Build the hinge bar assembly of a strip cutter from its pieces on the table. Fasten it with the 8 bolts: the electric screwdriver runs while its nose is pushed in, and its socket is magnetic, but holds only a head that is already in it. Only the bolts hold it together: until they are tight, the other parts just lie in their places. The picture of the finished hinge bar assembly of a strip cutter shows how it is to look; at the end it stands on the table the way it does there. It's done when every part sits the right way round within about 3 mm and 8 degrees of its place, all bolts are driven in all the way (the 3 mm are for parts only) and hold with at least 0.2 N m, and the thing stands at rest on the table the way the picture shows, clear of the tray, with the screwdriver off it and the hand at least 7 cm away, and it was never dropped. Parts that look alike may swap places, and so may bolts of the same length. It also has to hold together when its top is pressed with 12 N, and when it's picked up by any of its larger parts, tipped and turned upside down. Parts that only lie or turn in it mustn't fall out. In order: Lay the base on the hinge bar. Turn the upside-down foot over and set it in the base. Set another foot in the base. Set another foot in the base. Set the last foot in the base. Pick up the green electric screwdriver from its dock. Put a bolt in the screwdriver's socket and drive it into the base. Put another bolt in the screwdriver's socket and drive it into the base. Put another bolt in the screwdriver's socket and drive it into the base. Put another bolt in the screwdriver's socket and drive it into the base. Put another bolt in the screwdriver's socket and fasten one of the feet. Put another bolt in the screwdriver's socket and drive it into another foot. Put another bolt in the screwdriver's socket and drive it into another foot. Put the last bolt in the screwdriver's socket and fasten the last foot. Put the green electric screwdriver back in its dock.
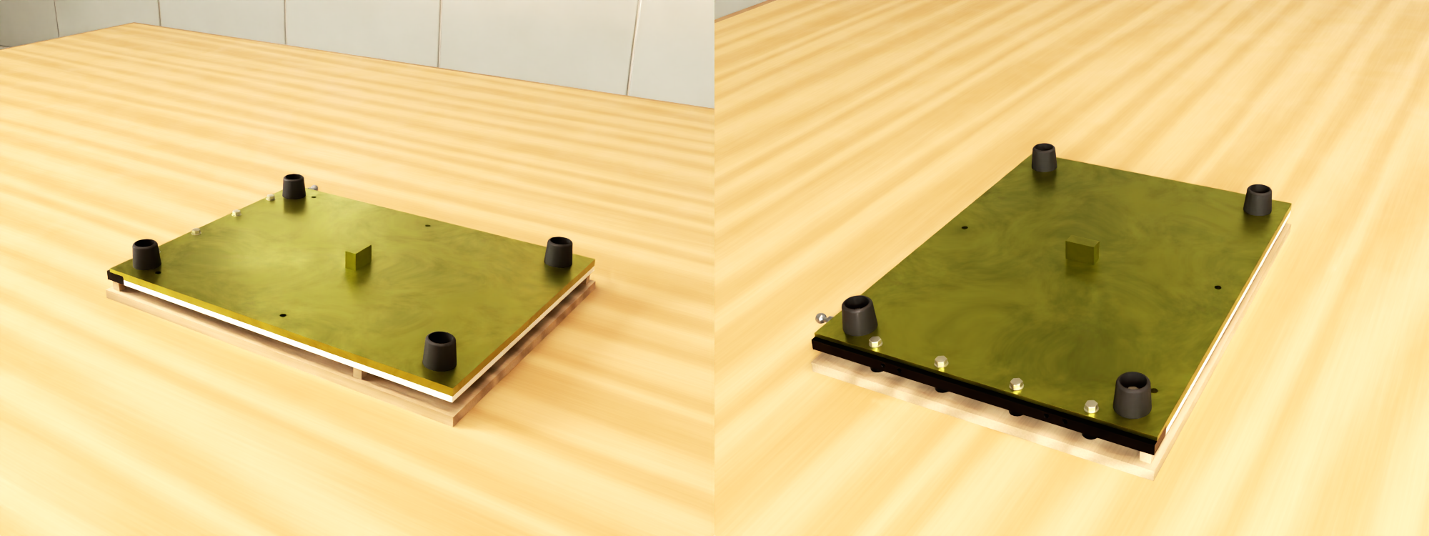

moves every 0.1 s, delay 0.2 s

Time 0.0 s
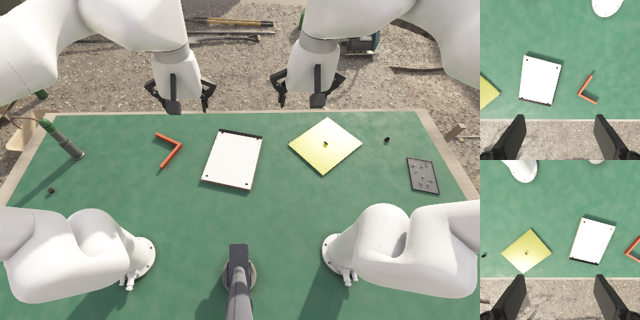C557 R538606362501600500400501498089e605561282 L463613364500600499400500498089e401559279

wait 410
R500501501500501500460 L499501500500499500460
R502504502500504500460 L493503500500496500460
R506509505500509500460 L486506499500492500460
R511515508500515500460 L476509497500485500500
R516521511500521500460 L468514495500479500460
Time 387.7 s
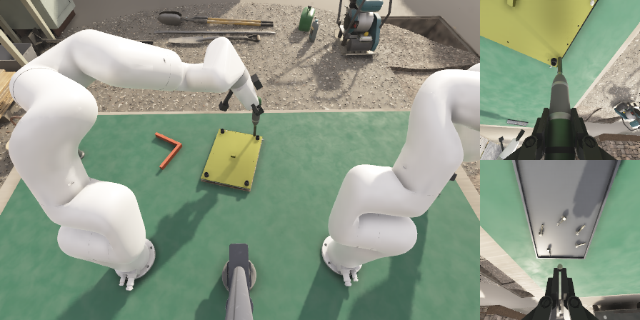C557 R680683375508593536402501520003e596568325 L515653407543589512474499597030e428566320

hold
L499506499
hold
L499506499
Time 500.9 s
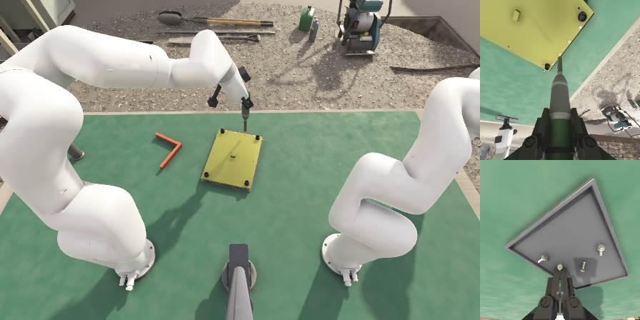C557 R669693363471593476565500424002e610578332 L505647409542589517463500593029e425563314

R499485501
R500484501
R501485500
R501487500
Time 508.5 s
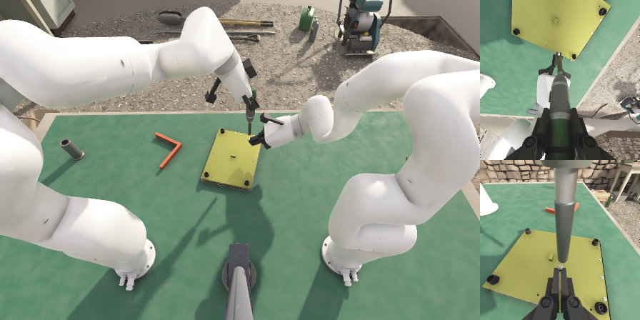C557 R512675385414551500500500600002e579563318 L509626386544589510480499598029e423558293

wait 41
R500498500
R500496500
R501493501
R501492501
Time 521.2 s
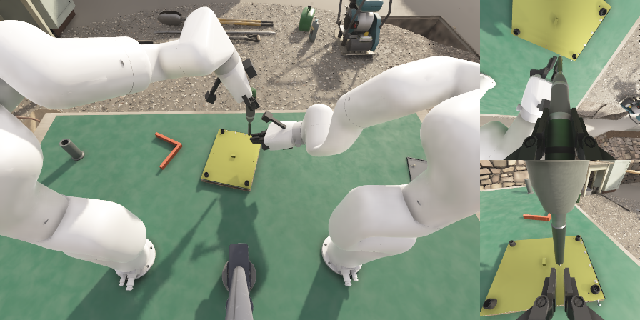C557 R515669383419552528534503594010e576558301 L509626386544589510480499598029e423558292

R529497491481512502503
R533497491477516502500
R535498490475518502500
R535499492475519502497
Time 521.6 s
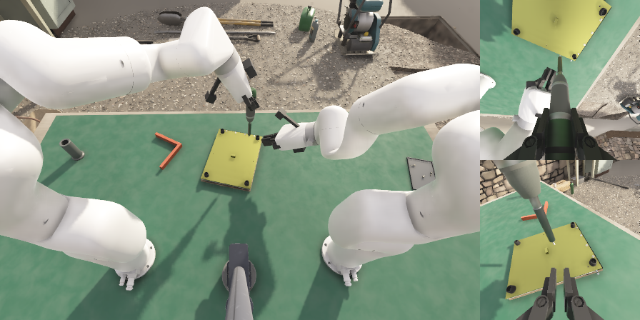C557 R527668380423558527550528582012e577557292 L509626386544589510480499598029e423558292

R534501494476519502500 L498500502500499500500
R534502495476519502500 L495502505500498500500
R535502496477520502500 L489505510500497500500
R534503495477521502500 L483509516500495500500
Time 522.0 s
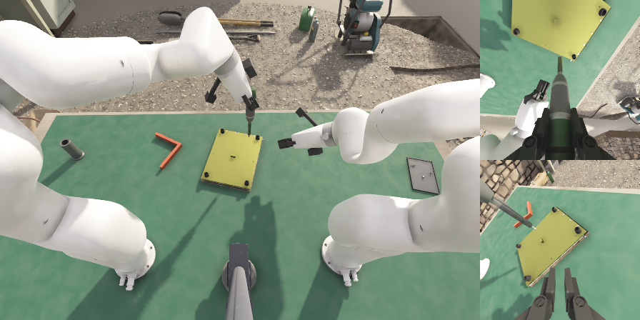C557 R542668377429565526568554549006e577557284 L508627387544589510479499598029e423558293

R534503496478521501500 L477511522500493500500
R535503497478522501500 L472512528500492500500
R535502497478523501500 L468513531500491500500
R535502497479523502500 L467514533500490500500
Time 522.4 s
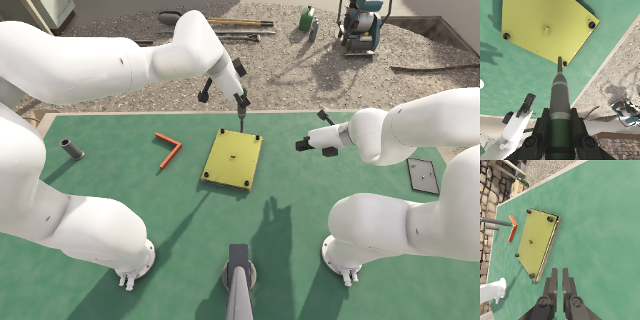C557 R557669375435572525575566505007e576558281 L499631396543589514470499595029e422558296

R535502498480524501500 L469515530500491500500
R534503497480524501500 L473517526500492500500
R533502497481524501500 L480517520500494499500
R534503497481525501500 L488517512500497500500
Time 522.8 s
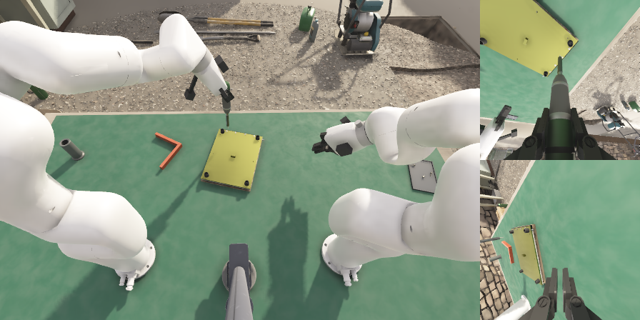C557 R572670374442578524567562460007e576558281 L485638409541589520457500590029e421559302

R533503498482525500500 L493513506501498500500
R534505497483526500500 L498510502
R534505497483526500500 L500507500
R535504497484526500500
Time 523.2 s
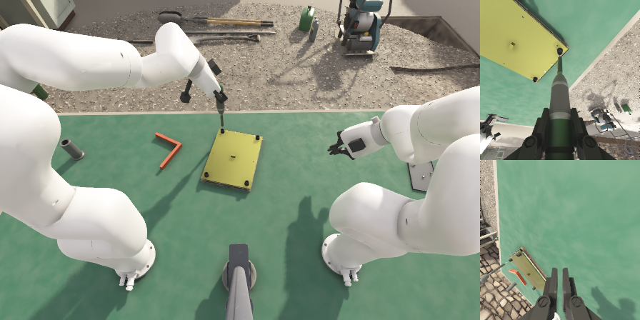C557 R587672372451584523544547423007e576557284 L481645413540589521454500589029e421560306

R536503497485527500500
R534504496485527500500
R536504497486528500500
R536503497487528499500
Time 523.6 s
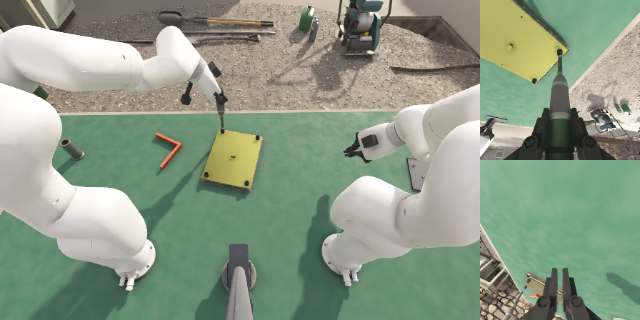C557 R602673371459589521508526404007e578557288 L482645412540589521454499589029e421560306

R537503496487529499500
R536502497488529499500
R534503497488528499500
R534502497489528499500
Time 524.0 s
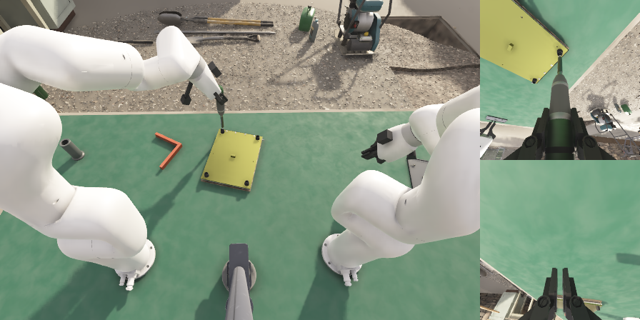C557 R618675369468593519466508406007e581557292 L482645412540589521454499589029e421560306

R534502496490529499500
R533503495491530498500
R532502495492530498500
R534502495492530498500
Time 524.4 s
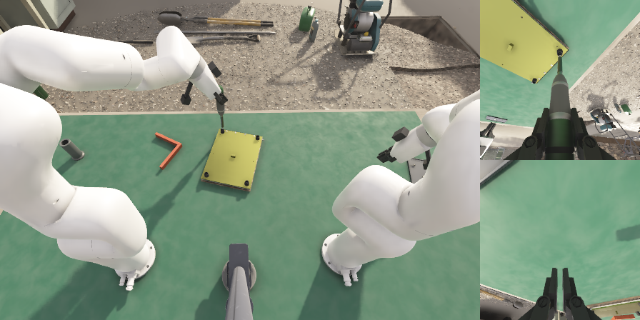C557 R633676368477596517429496430007e586557295 L482645412540589521454499589029e421560306

R534501496493529498500
R535502496494530498500
R535501497495530498500
R535501497495530498500
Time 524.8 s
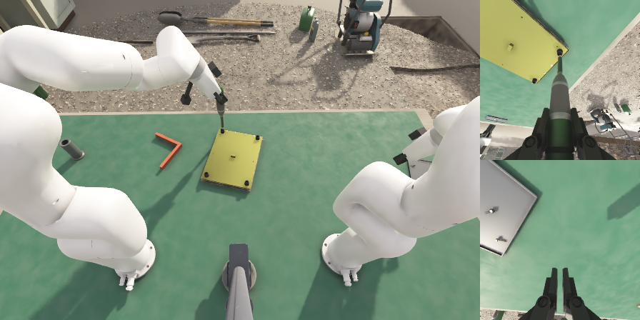C557 R648677366487598515405492469007e591558299 L482645412540589522454499589029e421560306

R535501498495531497500
R534502498496531497500
R533502498497530497500
R534503496498530497500
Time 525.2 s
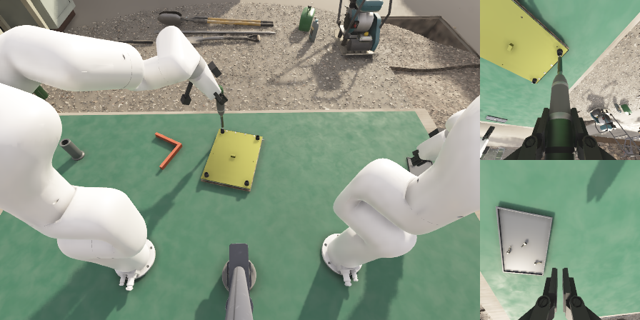C557 R663677365496599511401495514007e596560302 L482645412540589521454499589029e421560306

R529506496499526497500
R525510496499522497500e514506506
R517514498500515497500
R510518499500509498500
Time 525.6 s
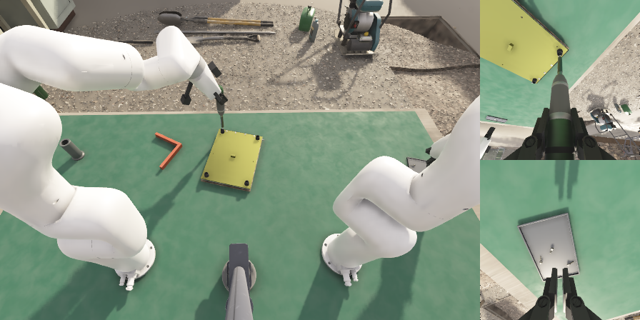C557 R676680363504600509415499552007e602562306 L482645413540589522454499589029e421560306

R505518500500504499500
R503514501
R501509501
hold
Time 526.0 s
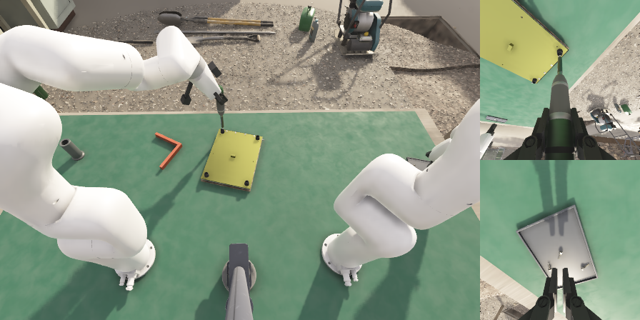C557 R679687363507599508419501559007e607565309 L482645412540589521454499589029e421560306

hold
hold
hold
hold
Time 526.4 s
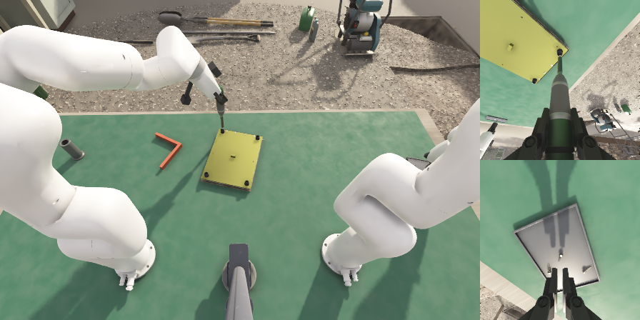C557 R679688363507599508419501559007e607565310 L482645413540589521454499589029e421560306

hold
hold
hold
hold
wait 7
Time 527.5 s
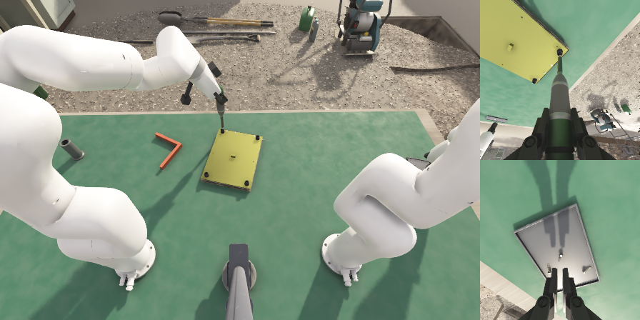C557 R679688363507599508419501559007e607565310 L482645413540589521454499589029e421560306

hold
hold
hold
hold
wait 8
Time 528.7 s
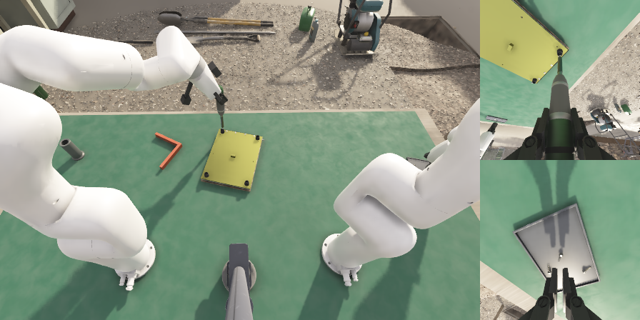C557 R679688363507599508419501559007e607565310 L482645413540589521454499589029e421560306

hold
hold
hold
hold
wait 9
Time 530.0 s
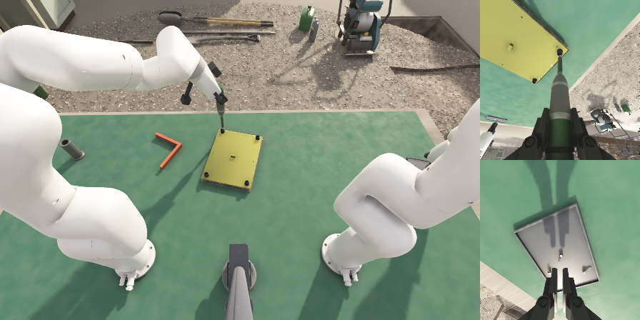C557 R679688363507599508419501559007e607565310 L482645413540589521454499589029e421560306

hold
hold
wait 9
R501502500
R501504500 L499500500
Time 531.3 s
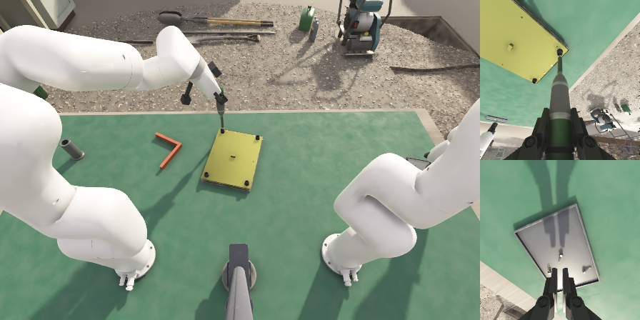C557 R679688363507599508419501559007e607565310 L482645413540589521454499589029e421560306

R500506500 L498501499
R500506500500501500500 L498502499
R500506499 L499502500
R500505499 L499502499
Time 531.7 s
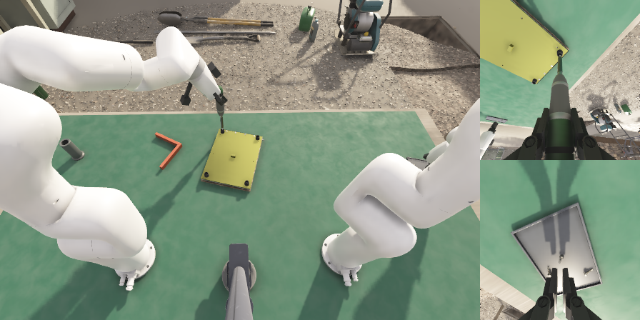C557 R679690363507599508420501559007e609566311 L481646412541589522454499589029e421560306

R500505499 L499502499
R499505500 L500502499
R499504500 L501503500
L501503500
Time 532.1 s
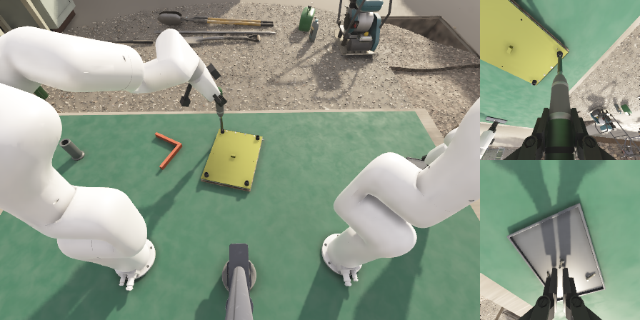C557 R679692363507599508420501560007e610567312 L481647412540589522454499589029e421560306

R500502500 L500502501
R500502501 L499501501
R500502501 L499502500
R501501501 L499501500
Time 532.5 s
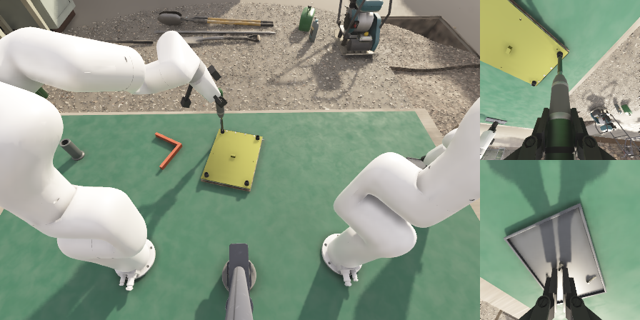C557 R679694363507599508420501560007e610567312 L481649412540589521454499589029e421560307

R500502500 L499501500
hold
R500501500
hold
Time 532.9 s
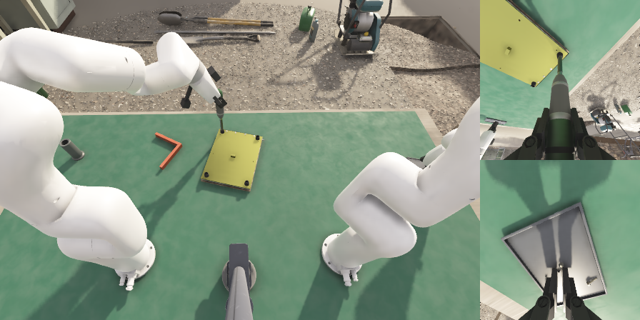C557 R679694363507599508420501560007e610567312 L481649412540589521454499589029e421560307

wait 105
R500501500500500500495
hold
hold
L500500499
R501498499
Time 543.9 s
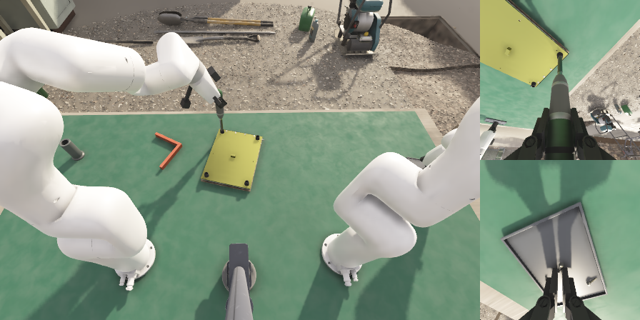C557 R679694363507599508420501560003e611567313 L481649412540589521454499589029e421560307

hold
R501501500
L500500500
L499501500
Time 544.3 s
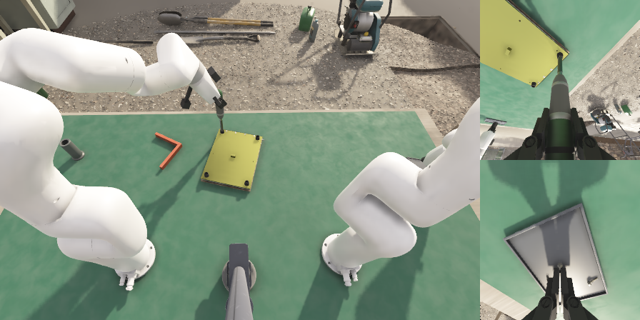C557 R679694363507599508420501560002e611567312 L481650412540589522454499589029e421560307

L499502500
L499502500
L500502500
R499499500
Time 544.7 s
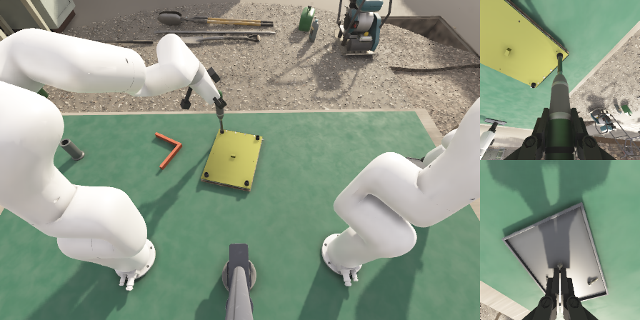C557 R679694363507599508420501560002e611567313 L481650412541589522454499589029e421560307

R499496500
R500491500 L501502500
R502486500 L501501501
R501484500 L500501501
R501484501 L498501499
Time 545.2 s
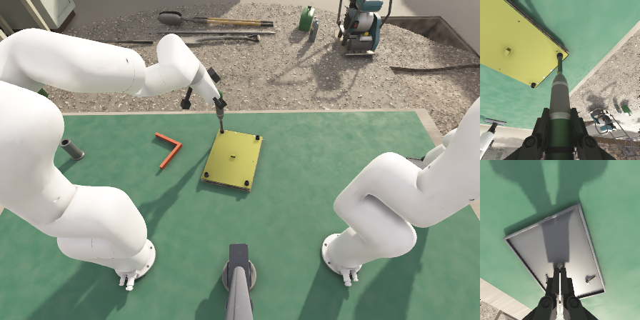C557 R679692363507599508420501560002e609566311 L481650412540589521454499589029e421560307

R501487501 L499502498
R501491500 L502502498
R500494500 L503502499
L501502501
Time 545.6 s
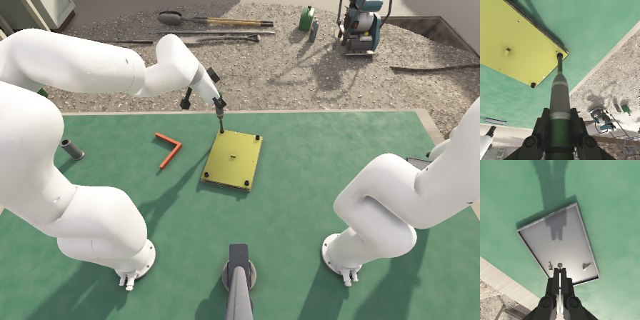C557 R679686363507599508420501560002e606564309 L480650412541589522454499589029e421560307

L499501502
R500500500 L499501500
L499502499
L500503499
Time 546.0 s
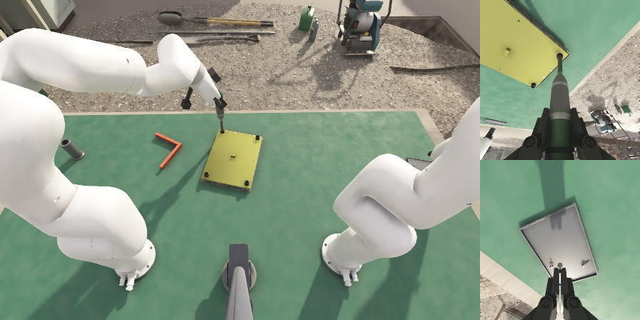C557 R679685363507599508420501560002e606564309 L481651412541589521454500589029e421560308

L501504499
L500505498
L499506498
L499506498
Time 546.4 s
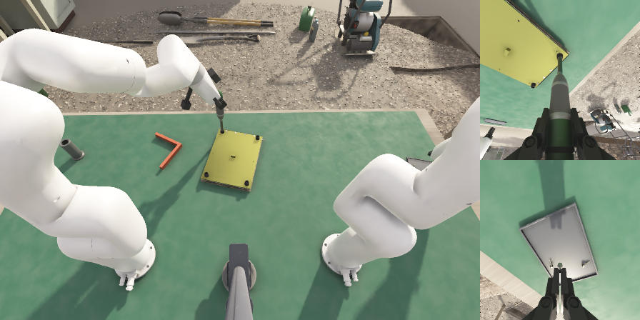C557 R680684363507599508420501560002e606564309 L481651412540589522454499589029e421560307

hold
hold
hold
hold
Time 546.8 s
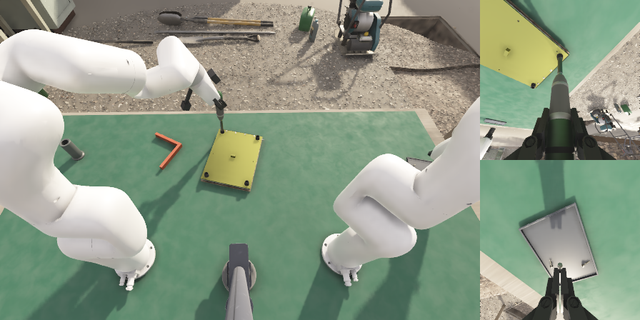C557 R680684363507599508420501560002e606564309 L481651412541589522454499589029e421560307

hold
hold
hold
hold
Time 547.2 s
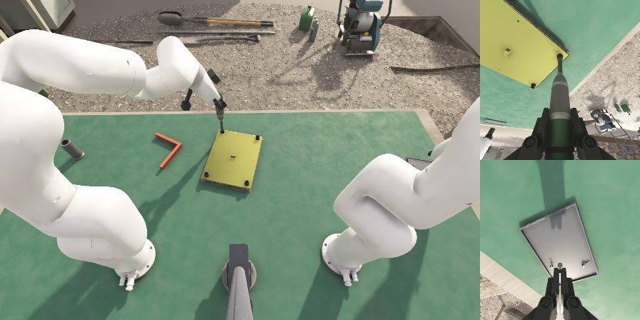C557 R680684363507599508420501560002e606564309 L481651412541589522454499589029e421560307

hold
hold
hold
hold
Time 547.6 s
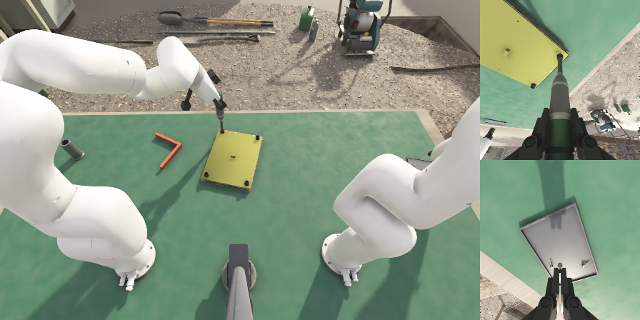C557 R680684363507599508420501560002e606564309 L481651412541589522454499589029e421560307

hold
hold
hold
hold
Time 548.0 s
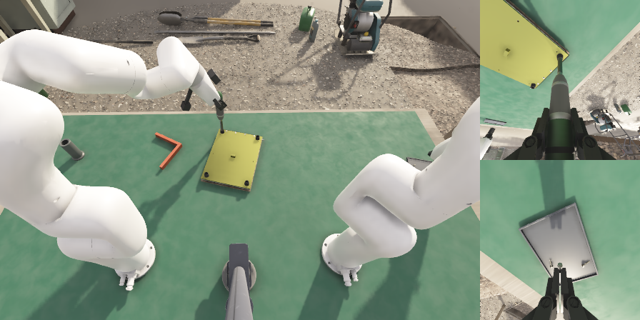C557 R680684363507599508420501560002e606564309 L481651412541589522454499589029e421560307

hold
hold
hold
hold
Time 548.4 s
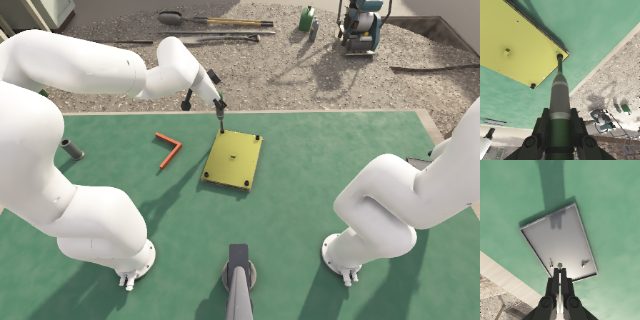C557 R680684363507599508420501560002e606564309 L481652412541589522454499589029e421560307

hold
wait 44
L500505499
L499505499
hold
